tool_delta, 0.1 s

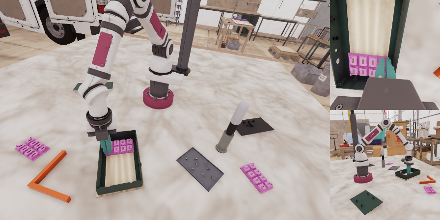R -159 466 335, 0 100 0, -97 0 -26, 3. Camera 1258, 6 62 78, 99 -10 0

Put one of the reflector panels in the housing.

R498499501500500500497
